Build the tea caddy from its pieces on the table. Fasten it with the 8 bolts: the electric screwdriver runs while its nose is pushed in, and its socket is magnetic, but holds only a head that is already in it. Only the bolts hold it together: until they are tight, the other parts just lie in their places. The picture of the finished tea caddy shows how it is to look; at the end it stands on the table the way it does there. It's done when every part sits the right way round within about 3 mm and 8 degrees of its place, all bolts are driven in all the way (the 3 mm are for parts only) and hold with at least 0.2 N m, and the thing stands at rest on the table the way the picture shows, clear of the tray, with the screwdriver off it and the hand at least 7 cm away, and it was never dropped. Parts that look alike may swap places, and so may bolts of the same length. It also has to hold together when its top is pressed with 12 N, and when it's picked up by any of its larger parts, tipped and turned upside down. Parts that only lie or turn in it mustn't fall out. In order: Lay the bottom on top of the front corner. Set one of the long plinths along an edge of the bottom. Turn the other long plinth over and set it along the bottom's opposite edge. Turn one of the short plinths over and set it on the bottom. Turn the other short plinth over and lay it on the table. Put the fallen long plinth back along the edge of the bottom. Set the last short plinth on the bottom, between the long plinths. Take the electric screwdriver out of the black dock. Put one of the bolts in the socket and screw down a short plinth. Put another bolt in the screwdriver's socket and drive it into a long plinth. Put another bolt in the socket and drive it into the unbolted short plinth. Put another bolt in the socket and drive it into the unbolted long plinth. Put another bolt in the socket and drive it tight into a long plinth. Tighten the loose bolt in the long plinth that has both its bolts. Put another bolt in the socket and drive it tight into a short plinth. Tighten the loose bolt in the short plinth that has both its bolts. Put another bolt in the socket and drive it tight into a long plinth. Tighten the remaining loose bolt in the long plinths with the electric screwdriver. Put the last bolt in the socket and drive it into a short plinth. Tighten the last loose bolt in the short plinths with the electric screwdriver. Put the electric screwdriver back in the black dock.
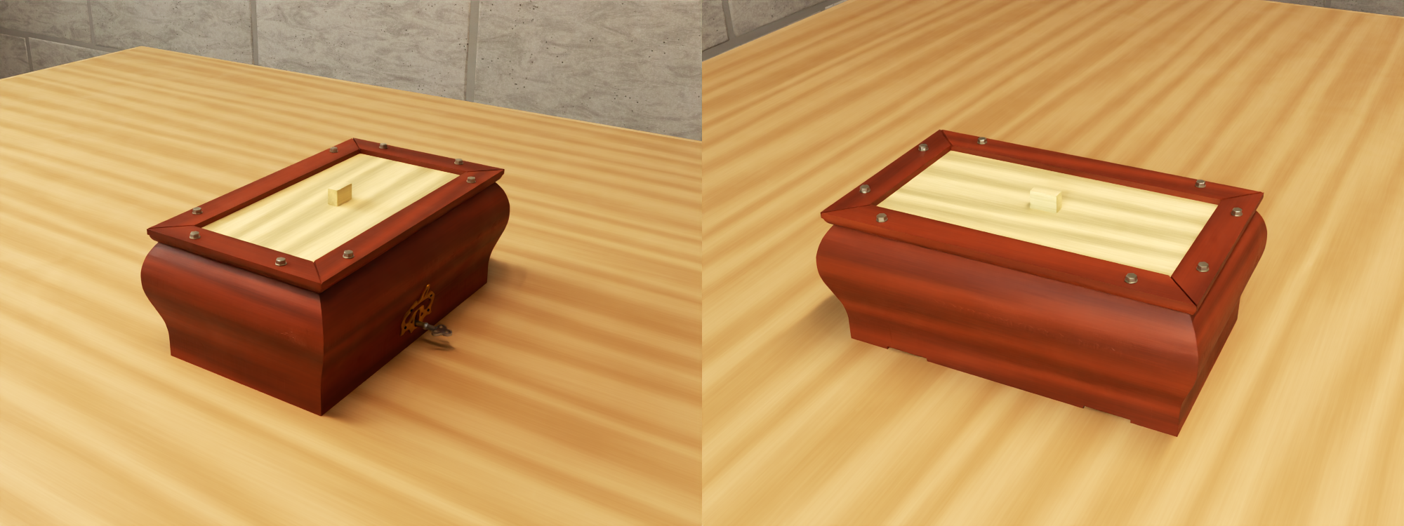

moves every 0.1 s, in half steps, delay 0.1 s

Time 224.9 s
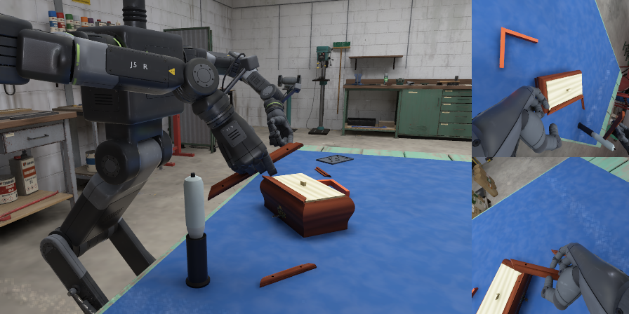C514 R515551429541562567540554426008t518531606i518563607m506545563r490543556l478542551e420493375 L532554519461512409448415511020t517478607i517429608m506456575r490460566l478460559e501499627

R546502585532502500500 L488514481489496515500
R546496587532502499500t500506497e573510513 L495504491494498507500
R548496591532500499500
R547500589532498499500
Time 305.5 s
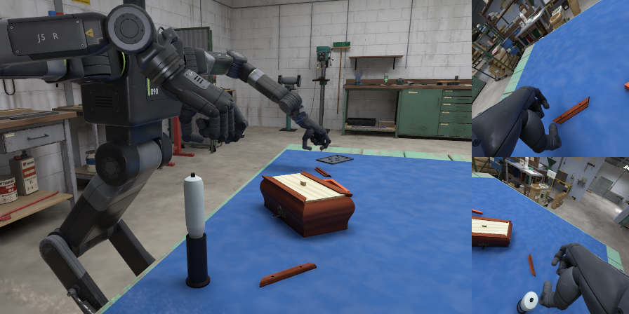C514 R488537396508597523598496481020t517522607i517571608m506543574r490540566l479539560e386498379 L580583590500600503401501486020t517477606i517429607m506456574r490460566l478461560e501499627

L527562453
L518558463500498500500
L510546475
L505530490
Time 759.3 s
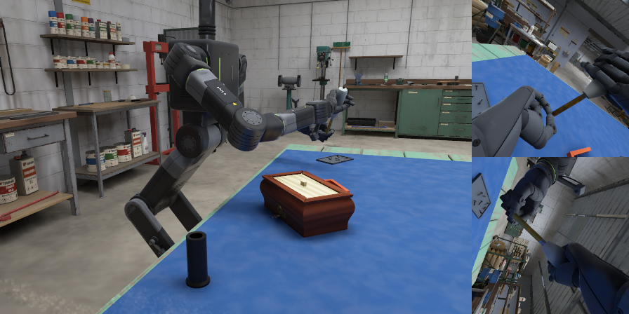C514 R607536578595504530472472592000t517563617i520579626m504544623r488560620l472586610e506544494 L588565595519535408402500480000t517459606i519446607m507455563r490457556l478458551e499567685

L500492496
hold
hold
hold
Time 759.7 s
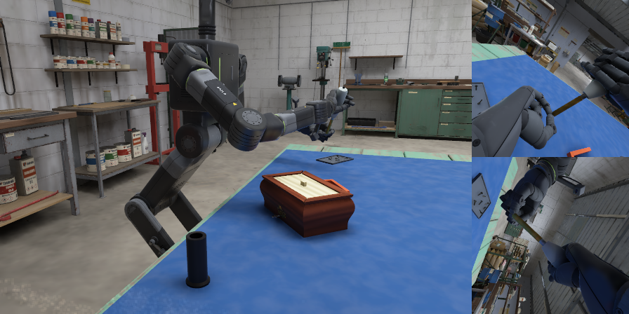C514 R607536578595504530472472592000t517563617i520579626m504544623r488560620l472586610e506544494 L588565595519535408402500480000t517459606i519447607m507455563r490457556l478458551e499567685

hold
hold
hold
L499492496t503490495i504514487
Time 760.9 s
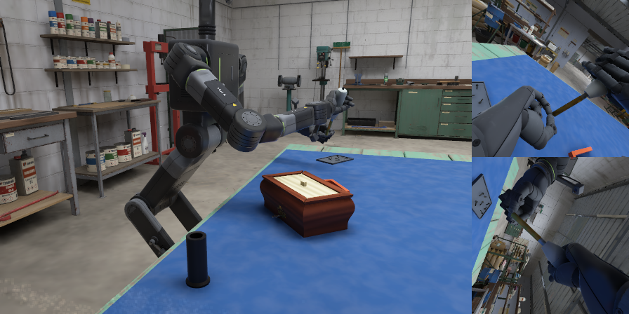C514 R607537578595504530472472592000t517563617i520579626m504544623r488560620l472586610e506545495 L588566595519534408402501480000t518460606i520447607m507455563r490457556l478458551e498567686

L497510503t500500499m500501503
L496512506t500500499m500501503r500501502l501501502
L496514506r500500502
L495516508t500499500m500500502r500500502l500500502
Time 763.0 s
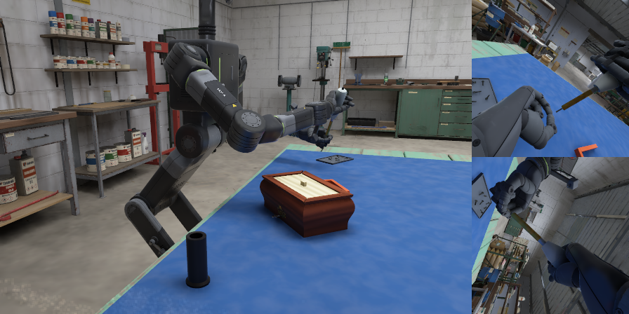C514 R607537578596503529473472592000t517563617i520579626m504544623r488560620l472586610e506546495 L587572598519534408402501480000t518459606i519447607m507456569r490459562l479460556e496566688

hold
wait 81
R497496499
R496490495
R494484490
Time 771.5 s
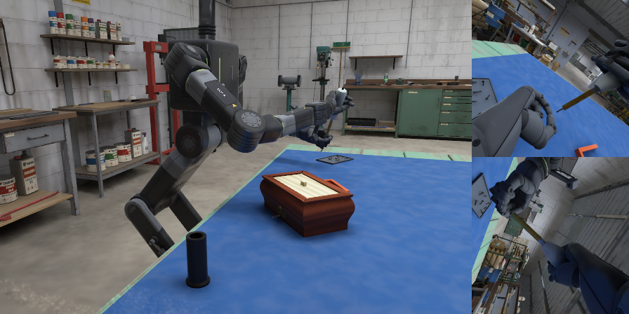C514 R607537578596503529473472592000t517563617i520579626m504544623r488560620l472586610e506545494 L587572598519534408402501480000t518459606i519447607m507456569r490459562l479460556e496566688

R490476478
R484470463
R479464444499500503500 L501490502506504500500t500501500i500499500m500500501r500501501l500500501
R475464430 L504478505513512501500t499504500i499496500m500500502r500500502l500500502
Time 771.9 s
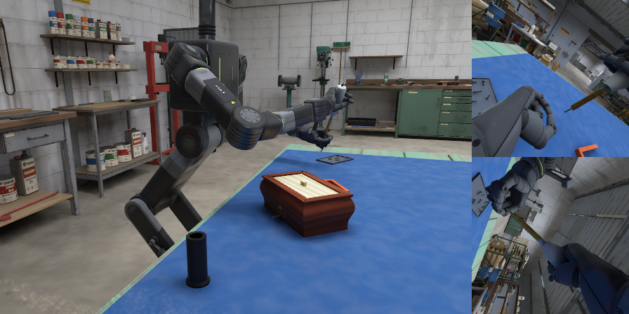C514 R604532573596503529473472592000t517563617i520579626m504544623r488560620l472586610e503540487 L587572598519535408402500480000t518459606i519447607m507456569r490459562l479460556e497565689

R473464423 L509464512524522501500t499506500i499494500m499500505r500500502
R473464423 L510456515533528502500m500501503r500500502l500500502
R477468428499498503500 L512452519537532501500m500500502r500500502
R480472437 L513450518539534500500l500501501
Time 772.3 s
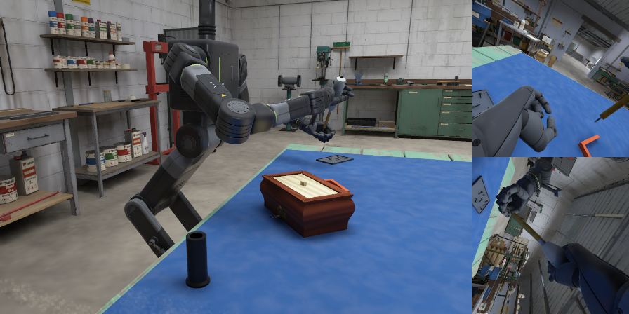C514 R599526558596504529473472592000t517563617i520579626m504544623r488560620l472586610e495534477 L589565600504551414400502496000t517465606i518441607m506457574r490459564l479460558e518548703

R485480454 L514450520537534496500r500501501l500501501
R489488470 L512450521538534494500r500501501
R492492484 L510450522538532492500
R495496493 L510452520536532493500
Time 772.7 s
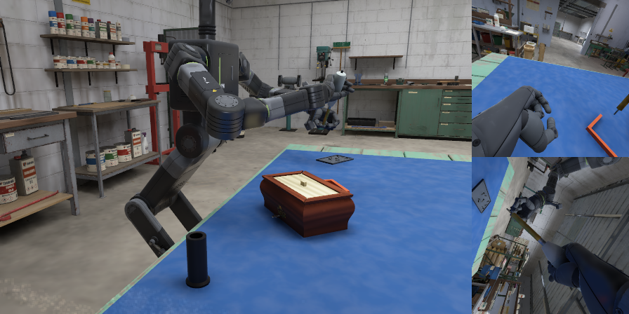C514 R596522549595505530472473592000t517563617i520579626m504544623r488560620l472586610e491532473 L592556604488572432402502520002t517465606i518441608m507457574r490460566l479461559e534524710

L506462515528526494500
L502474510519518495500
L500486504509510496500
L498492501
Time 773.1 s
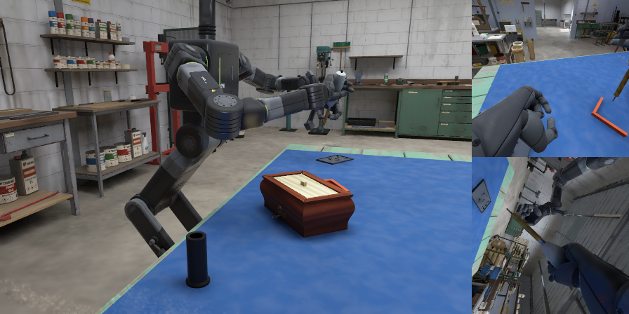C514 R596522549595505530472473592000t517563617i520579626m504544623r488560620l472586610e491532473 L593550607481584448407501536002t517465606i518441608m507457574r490460566l479461559e538520709

L497496499
hold
hold
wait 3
B499493500
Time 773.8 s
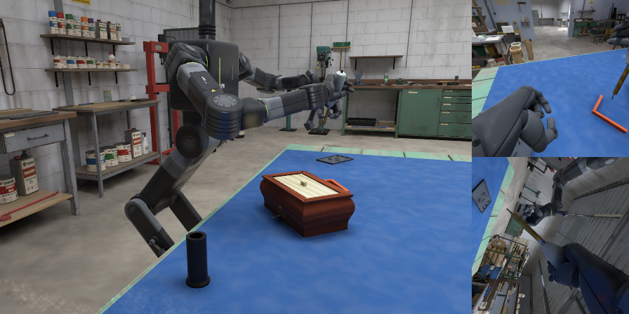C514 R596522549595505530472473592000t517563617i520579626m504544623r488560620l472586610e491532473 L593550607481584449407501536002t517465606i518441608m507457574r490460566l479461559e538520709

B496481500
L495496493502500499500 B492466501
B490454501
B488446501
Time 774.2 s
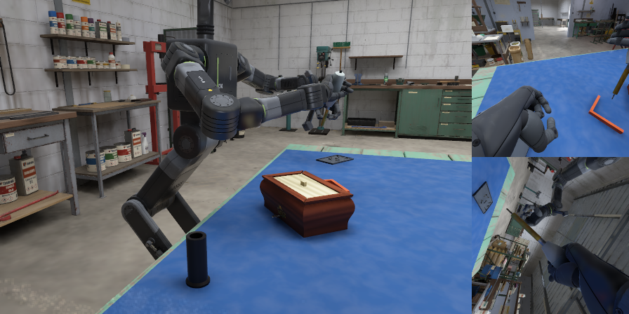C514 R591523542595505530472473592000t517563617i520579626m504544623r488560620l472586610e483533462 L588550600481584449407501536002t517465606i518441608m507457574r490460566l479461559e531520698

B488443501
B488443501
B489448501
B490457501
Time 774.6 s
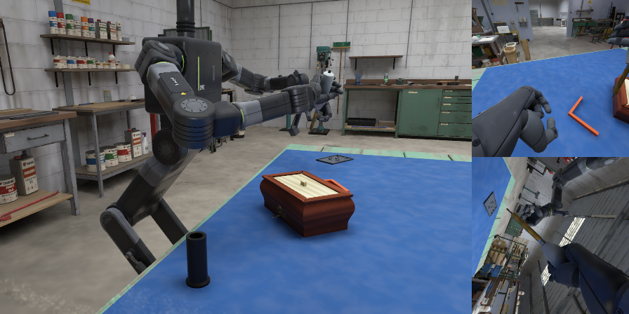C514 R577522519595505530472472592000t517563617i520579626m504544623r488560620l472586610e470532441 L573550578481584449407501536002t517465606i518441608m507457574r490460566l479461559e517520678

B493469500
B496483500
hold
hold
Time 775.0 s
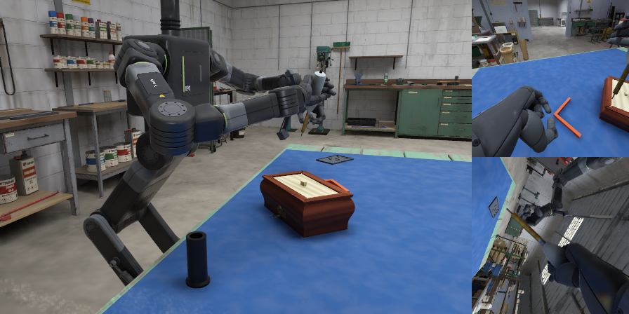C514 R570522509595504531472472592000t517563617i520579626m504544623r488560620l472586610e466532434 L566549568482584449407501536002t517465606i518441608m507457574r490460566l479461559e512520670

hold
hold
hold
hold
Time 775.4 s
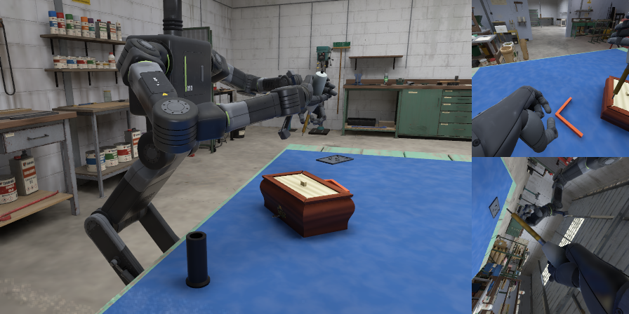C514 R571522511595505531472473592000t517563617i520579626m504544623r488560620l472586610e466532434 L567550569481584449407501536002t517465606i518441608m507457574r490460566l479461559e512520670

hold
hold
hold
hold
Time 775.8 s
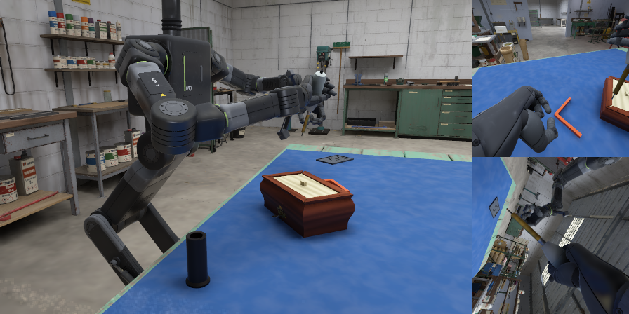C514 R571522511595505530472473592000t517563617i520579626m504544623r488560620l472586610e465532434 L567550569481584449407501536002t517465606i518441608m507457574r490460566l479461559e512520670

hold
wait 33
R498498490498502501500 L498498490
R500500477496504500500 L498502479
R502504454489506500500 L499510460
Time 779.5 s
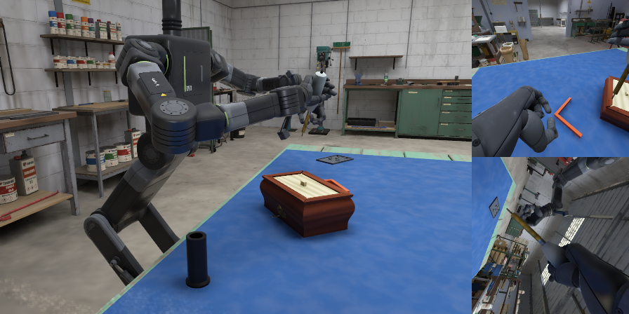C514 R571523510595505530473474592000t517563617i520579626m504544623r488560620l472586610e465532433 L567550568481584449407501536002t517465606i518441608m507457574r490460566l479461559e513522669

R503508435485508499500 L501518442502500499500
R505514417480512499500 L504524426
R506520410478514498500 L505528417504500499500
R508516403478514498500 L507528412
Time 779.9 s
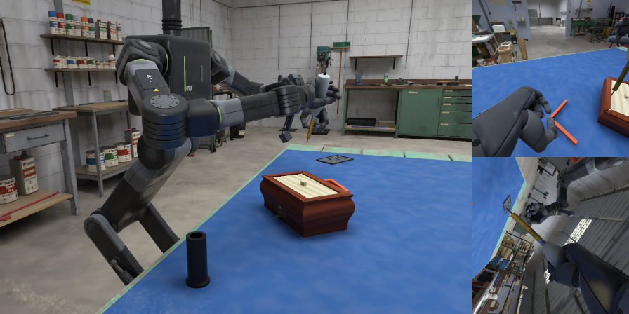C514 R572525496597506522479485596000t517563617i520579626m504544623r488560620l472586610e459527429 L568554556481584450407501536002t517465606i518441608m507457574r490460566l479461559e520534657

R507512401478514498500 L510526408503500497500
R509510400475516497500 L507524407
R510514404475516497500 L505526406
R510516404476516499500 L503526407502500499500
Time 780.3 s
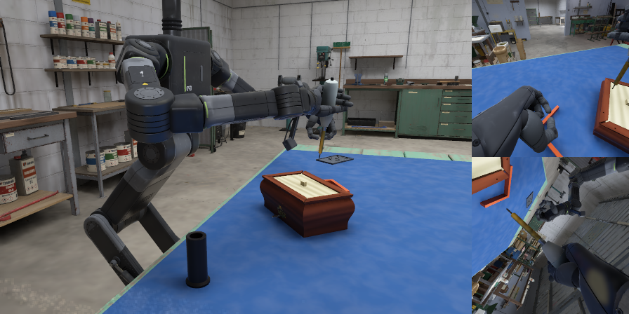C514 R574528475599506511489502599000t517563617i520579626m504544623r488560620l472586610e454523425 L570560537482585451407501536002t517465606i518441608m507457574r490460566l479461559e527545639

R507518405478514498500 L505524408504500499500
R505522417480512499500 L505524406
R502526433485510499500 L505528406
R501526457489508500500 L507526407501500497500e512512410
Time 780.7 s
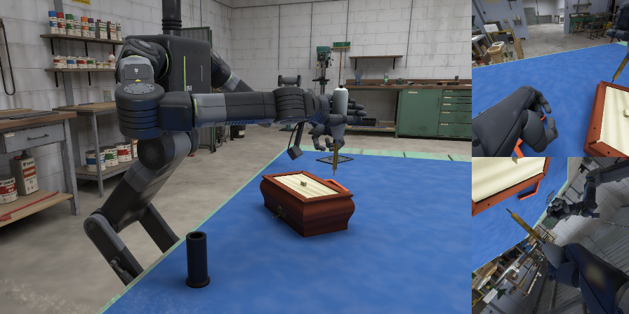C514 R576533457600505501498517599000t517563617i520579626m504544623r488560620l472586610e451523424 L571566517482586453407500537002t517465606i518441608m507457574r490460566l479461559e530550620

R500526477 L508524409
R499520492498502501500 L506520421501498497500
R496514500 L505520434
L502514456501498497500
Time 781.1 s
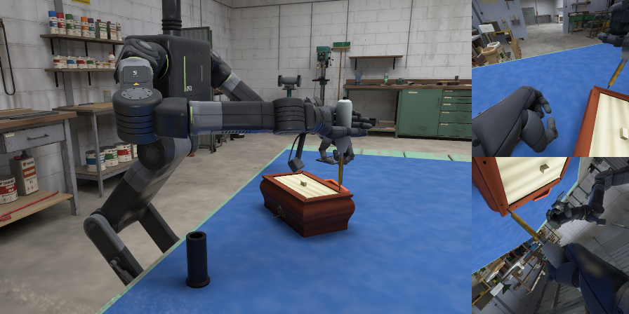C514 R576539451600504498501520598000t517563617i520579626m504544623r488560620l472586610e450525425 L573572499483587454407501537002t517465606i518441608m507457574r490460566l479461559e532551603

L499512470
hold
L499500498500500500500
hold
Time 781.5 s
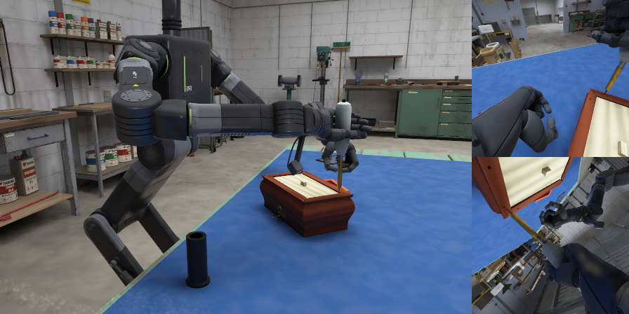C514 R576539451600504498501520598000t517563617i520579626m504544623r488560620l472586610e450525425 L573574493484588454407501536002t517465606i518441608m507457574r490460566l479461559e531552599

hold
hold
R499496503
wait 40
R497498503
R494500507
R494500507
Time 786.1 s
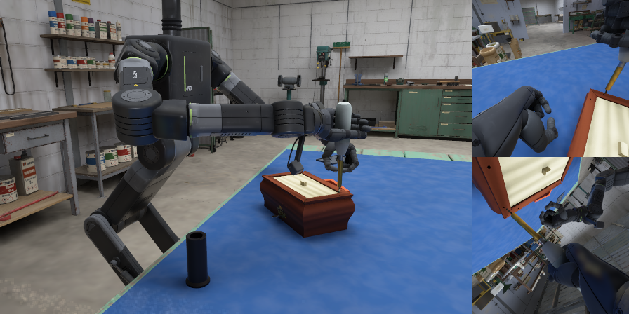C514 R575539451600504498501520598000t517563617i520579626m504544623r488560620l472586610e449526425 L573574493483588455407501536002t517465606i518441608m507457574r490460566l479461559e531552599

R495500504
hold
hold
R499496503
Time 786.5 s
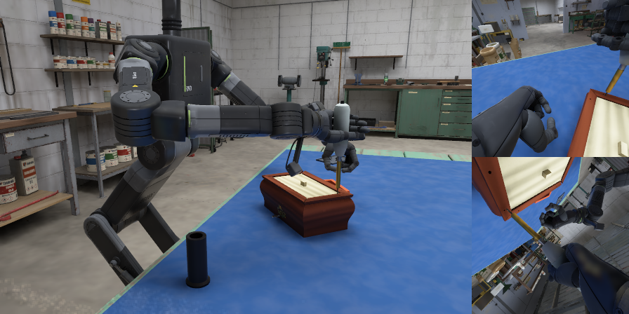C514 R575540452600504498501520598000t517563617i520579626m504544623r488560620l472586610e449526425 L573574493483588455407501536002t517465606i518441608m507457574r490460566l479461559e531552599

R499498503t503525483
hold
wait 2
R497498503
hold
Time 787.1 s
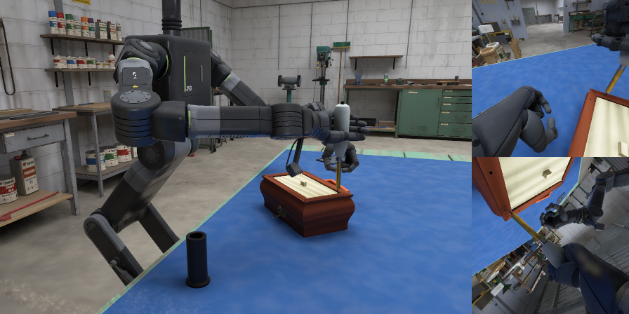C514 R575540452600504498501520598000t517563617i520579626m504545623r488560620l472586610e449526425 L573574493483588455407501536002t517465606i518441608m507457574r490460566l479461559e531552599

R499498503
hold
R500498504
hold
R499498503
